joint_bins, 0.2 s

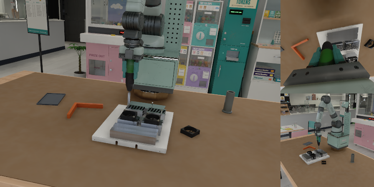R joints 4 22 -3 144 4 14 -9, 286 -63 177, 0 0 -100, 1 100 0, 37. Camera 1210 152 428, -93 -17 -33, -20 98 7

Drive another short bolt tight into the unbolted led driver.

128 128 128 128 128 128 128 1
